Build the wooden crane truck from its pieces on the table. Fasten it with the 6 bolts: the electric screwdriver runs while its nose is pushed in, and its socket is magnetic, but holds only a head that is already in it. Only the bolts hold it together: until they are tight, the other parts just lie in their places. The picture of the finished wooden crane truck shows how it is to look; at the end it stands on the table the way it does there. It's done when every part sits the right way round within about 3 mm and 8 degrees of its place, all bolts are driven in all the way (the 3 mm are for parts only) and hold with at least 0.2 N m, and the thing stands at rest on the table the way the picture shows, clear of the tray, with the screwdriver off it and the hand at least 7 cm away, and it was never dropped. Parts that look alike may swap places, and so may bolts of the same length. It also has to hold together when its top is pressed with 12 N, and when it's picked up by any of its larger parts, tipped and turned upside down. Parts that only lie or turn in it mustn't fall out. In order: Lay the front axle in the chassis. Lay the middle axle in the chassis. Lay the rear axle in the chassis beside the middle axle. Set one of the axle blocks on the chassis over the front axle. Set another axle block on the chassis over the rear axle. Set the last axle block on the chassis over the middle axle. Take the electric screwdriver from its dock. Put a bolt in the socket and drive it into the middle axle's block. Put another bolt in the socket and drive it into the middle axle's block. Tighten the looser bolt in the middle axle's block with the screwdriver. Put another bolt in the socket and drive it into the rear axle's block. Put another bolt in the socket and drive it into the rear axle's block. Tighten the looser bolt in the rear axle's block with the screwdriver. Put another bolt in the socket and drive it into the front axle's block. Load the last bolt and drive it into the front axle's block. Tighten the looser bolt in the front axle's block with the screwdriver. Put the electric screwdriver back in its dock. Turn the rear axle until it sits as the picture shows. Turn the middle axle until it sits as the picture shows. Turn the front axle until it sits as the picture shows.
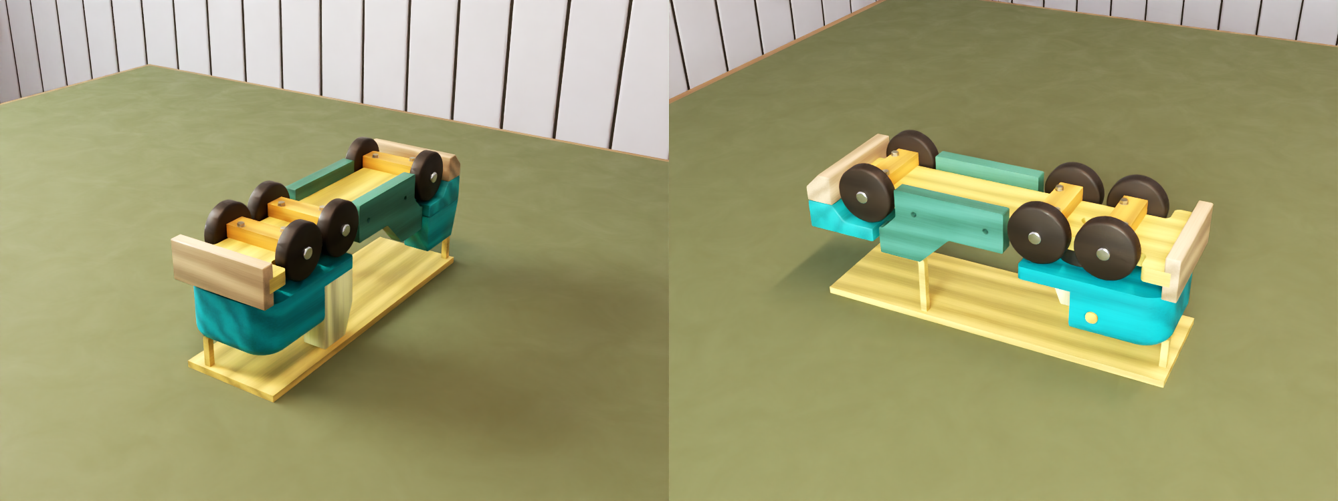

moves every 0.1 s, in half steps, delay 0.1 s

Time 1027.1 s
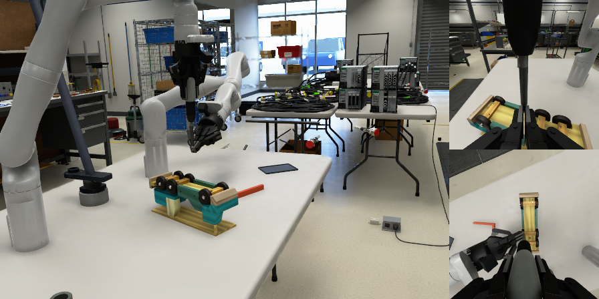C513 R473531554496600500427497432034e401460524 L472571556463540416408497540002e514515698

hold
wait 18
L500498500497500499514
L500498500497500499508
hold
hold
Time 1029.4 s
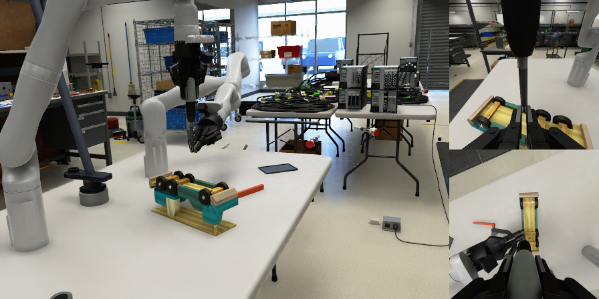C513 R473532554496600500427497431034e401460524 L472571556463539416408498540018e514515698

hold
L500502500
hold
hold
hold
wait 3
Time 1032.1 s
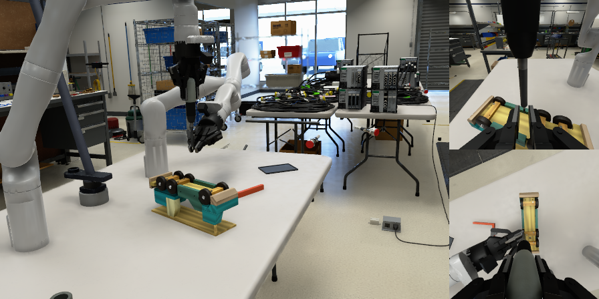C513 R473532554496600500427497432034e400460524 L472571556463539416408498540014e514516698

L513486527
L520482542
L522478554
L532480569
R501498497 L536484581
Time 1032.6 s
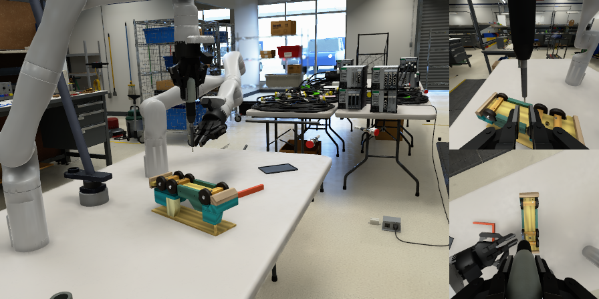C513 R473532553496600500427497432034e400460524 L476568564463539416408499539014e508514708

R509504489 L540488586
R518510477 L538490588501502502500
R531516460 L539492590
R542518448 L541492590
R551522438 L539492590
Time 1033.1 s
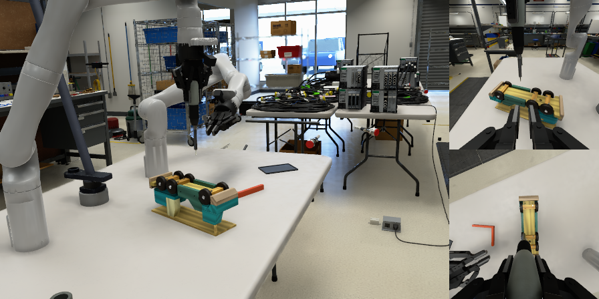C513 R478534547496600500427497431034e404461522 L487564589463540416408498540014e491517733

R555526437 L539494590
R550536443 L534494583
R539548453 L531496572
R521550474 L522496552
R509544490 L515498533
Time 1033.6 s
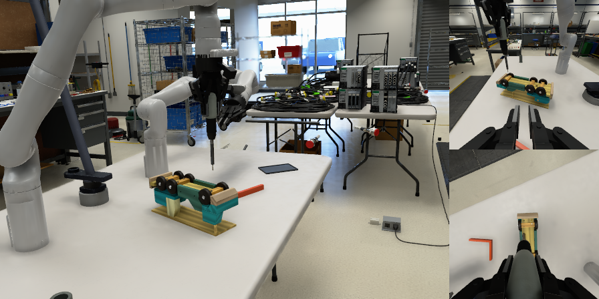C513 R490545533496600501427497432034e413466518 L496562611463539416408498539014e479520743

R502534499499500498500 L508500516
R498526501
R498514501
hold
hold
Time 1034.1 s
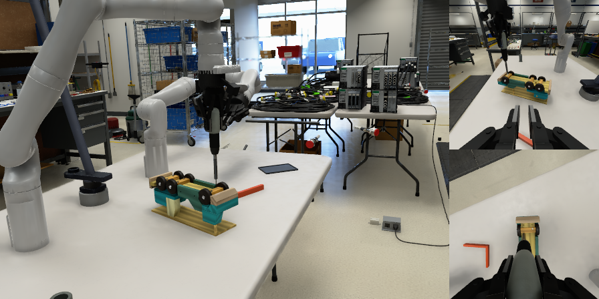C513 R491552532496600500427498432034e413466518 L498562614463539416408498540014e479520744

hold
hold
hold
hold
hold
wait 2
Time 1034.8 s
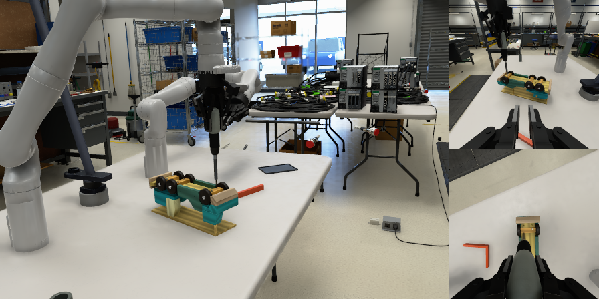C513 R491552532496600500427498432034e413466518 L498562614462540416408498540014e479520744

hold
hold
hold
hold
hold
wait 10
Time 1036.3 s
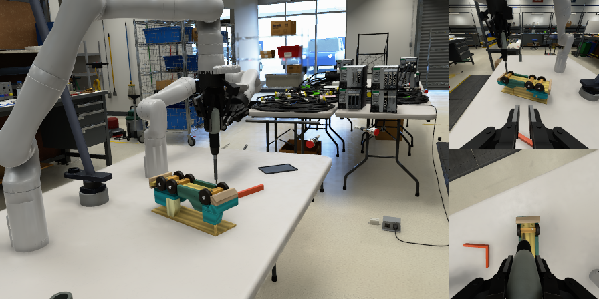C513 R491552532496600500427498432034e413466518 L498562614462539416408498540014e479520744

hold
hold
hold
hold
hold
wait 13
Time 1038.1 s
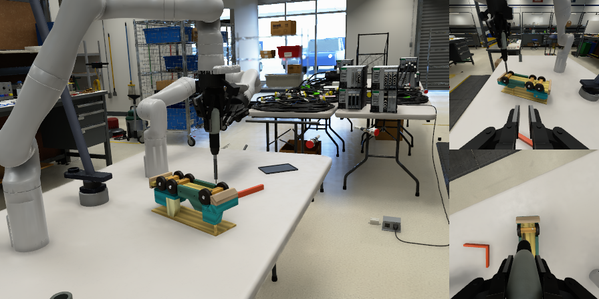C513 R491552532496600500427498432034e413466518 L498562614462539416408498540014e479520744

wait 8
R500502500
R500506500
R500508500
R502506499
R502506499
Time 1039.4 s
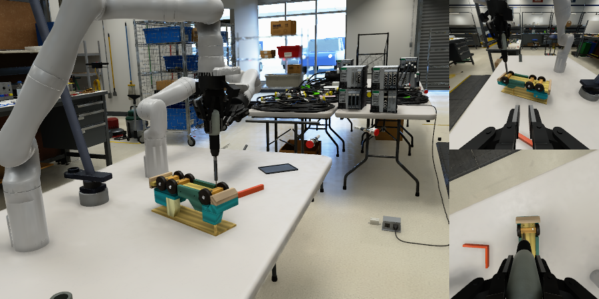C513 R491553532496600500427498432034e413466518 L498562614462539416408498540014e479520744

R500506500
R500504500
hold
hold
hold
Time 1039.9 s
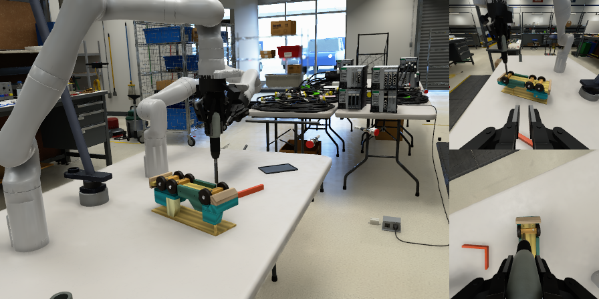C513 R491555532496600500427498432034e413466518 L498562614462539416408498540014e479520744

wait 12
R500500500
R500502500
R500502500
R500502500
R500502500
R500502500
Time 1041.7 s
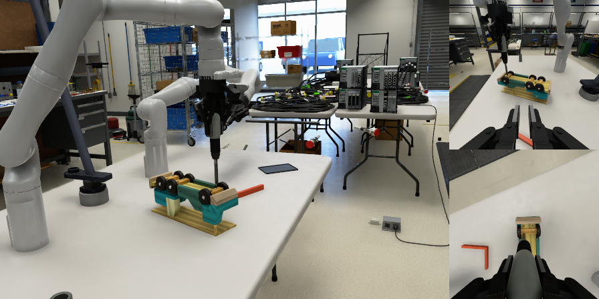C513 R491556532496600500427498432034e413466518 L498562614462539416408498540014e479520744

R500502500
hold
R500500500
R500500500
R500502500
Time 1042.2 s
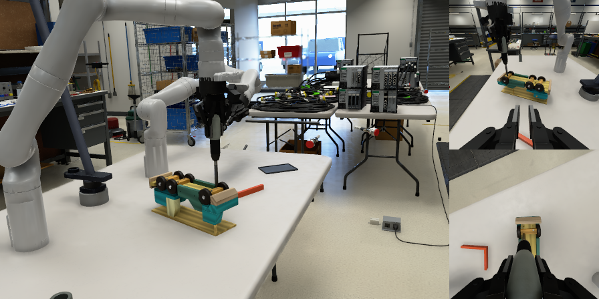C513 R491557532496600500427498432034e413466518 L498562614462539416408498540014e479520744

hold
R500502500
hold
hold
hold
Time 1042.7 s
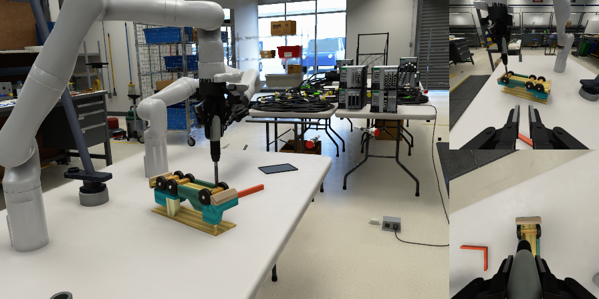C513 R491557532497600500427498432034e413466518 L498562614462540416408498540014e479520744

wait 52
R500500500
R500504500
R500508500
R500510500
R500512500
hold
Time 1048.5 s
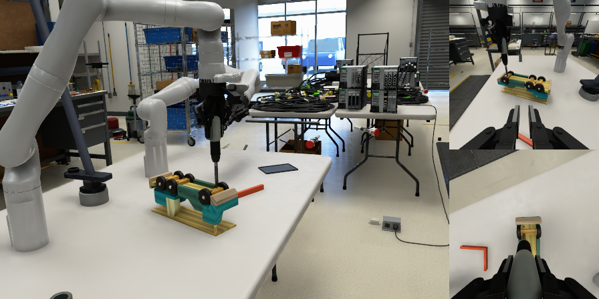C513 R491558532497600500427498432034e414466518 L498562614462539416408498540014e479520744

R500512500
hold
R500512500
R500512500
hold
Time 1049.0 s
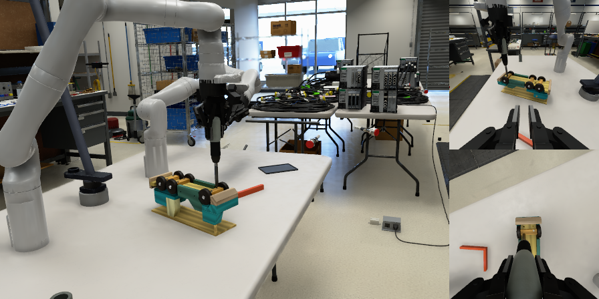C513 R491558532496600500427498432034e414466518 L498562614462539416408498540014e479520744

R500512500
R498514501
hold
hold
R500512500
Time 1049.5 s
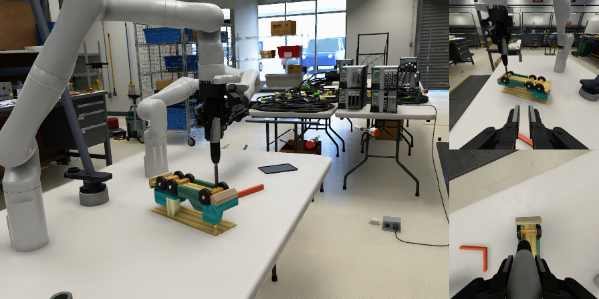C513 R491559532497600500427498432034e413466518 L498562614462539416408498540014e479520744

hold
R500514500
hold
hold
hold
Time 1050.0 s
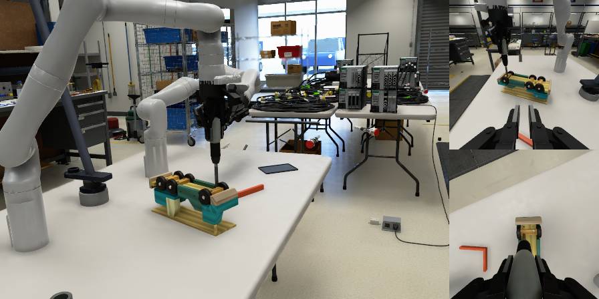C513 R491559532497600500427498432034e414466518 L498562614462539416408498540014e479520744

R500514500
hold
hold
hold
hold
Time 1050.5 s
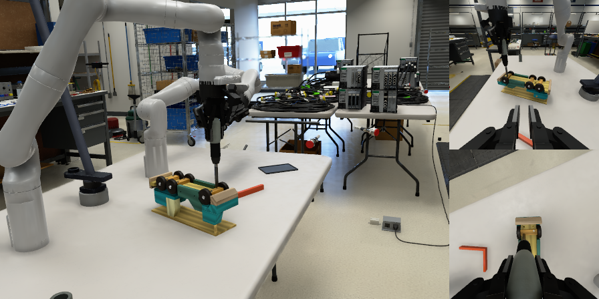C513 R491559532497600500427498432034e414466518 L498562614462539416408498540014e479520744

hold
hold
R500514500
hold
hold
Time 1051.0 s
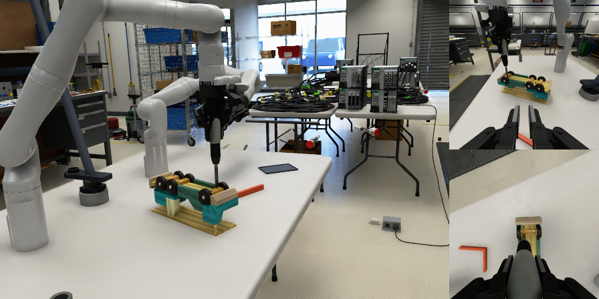C513 R491559532497600500427498432034e414466518 L498562614462539416408498540014e479520744

hold
hold
hold
hold
R500514500
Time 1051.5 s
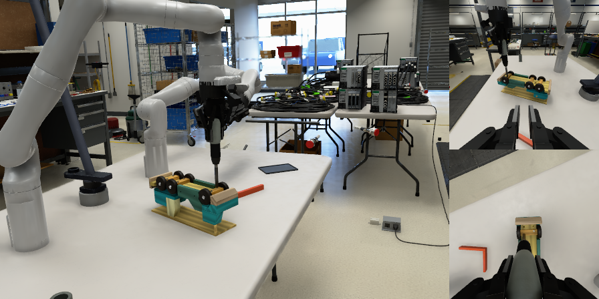C513 R491559532497600500427498432034e414466518 L498562614462539416408498540014e479520744

hold
hold
R500512500
hold
hold
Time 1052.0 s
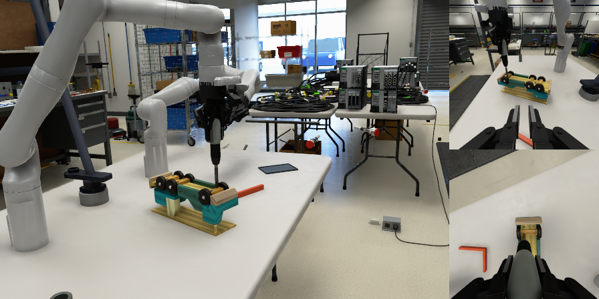C513 R491560532497600500427498432034e414466518 L498562614462539416408498540014e479520744

hold
R500512500
hold
R500514500
hold
